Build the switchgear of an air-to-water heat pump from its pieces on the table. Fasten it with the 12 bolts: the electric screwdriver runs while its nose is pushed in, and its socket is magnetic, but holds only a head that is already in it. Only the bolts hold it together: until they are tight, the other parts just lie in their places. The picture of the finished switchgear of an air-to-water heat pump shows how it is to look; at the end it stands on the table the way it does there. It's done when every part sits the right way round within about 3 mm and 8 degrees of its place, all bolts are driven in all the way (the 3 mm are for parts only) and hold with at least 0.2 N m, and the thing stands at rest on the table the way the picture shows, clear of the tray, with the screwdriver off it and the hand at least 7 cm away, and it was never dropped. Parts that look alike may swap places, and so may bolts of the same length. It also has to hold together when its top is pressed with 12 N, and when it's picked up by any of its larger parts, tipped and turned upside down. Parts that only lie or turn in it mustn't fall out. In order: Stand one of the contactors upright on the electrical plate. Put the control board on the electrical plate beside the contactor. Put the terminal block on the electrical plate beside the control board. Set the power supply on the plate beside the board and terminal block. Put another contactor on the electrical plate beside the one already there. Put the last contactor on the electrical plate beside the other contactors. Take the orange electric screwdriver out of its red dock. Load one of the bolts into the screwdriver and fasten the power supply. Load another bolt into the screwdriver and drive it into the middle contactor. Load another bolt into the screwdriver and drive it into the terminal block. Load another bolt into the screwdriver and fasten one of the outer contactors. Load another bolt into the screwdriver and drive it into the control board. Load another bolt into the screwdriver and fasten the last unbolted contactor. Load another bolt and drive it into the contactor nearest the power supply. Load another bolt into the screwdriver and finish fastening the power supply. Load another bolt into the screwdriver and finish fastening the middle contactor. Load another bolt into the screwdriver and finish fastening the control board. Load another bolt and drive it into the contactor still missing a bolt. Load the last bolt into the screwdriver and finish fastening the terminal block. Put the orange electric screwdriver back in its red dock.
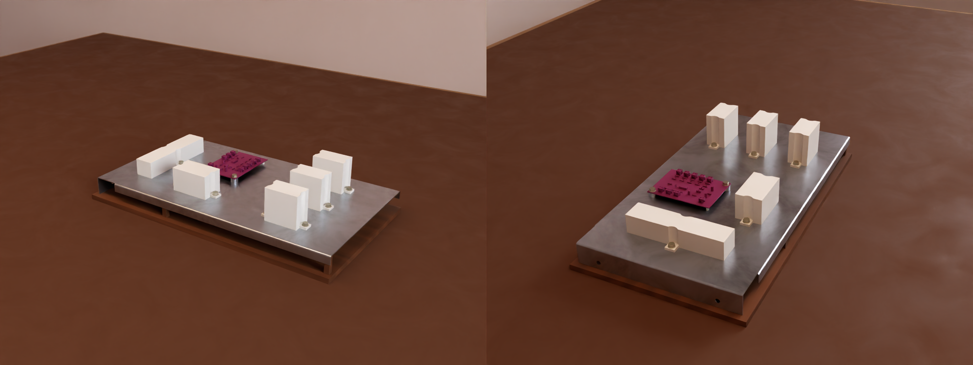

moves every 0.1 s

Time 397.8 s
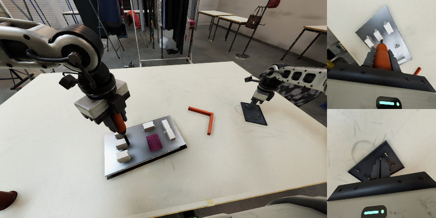C546 R622611359500600500567500574002e610533292 L465571302500600501545499589034e398505278 E492546

L500504500
hold
hold
hold
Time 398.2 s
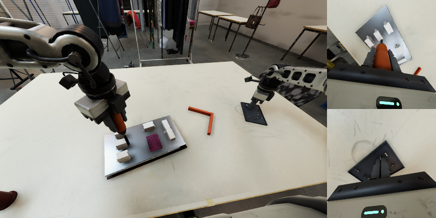C546 R622611359500600500567500574002e610533292 L465571302500600501545499589034e398505278 E492546

hold
hold
hold
hold
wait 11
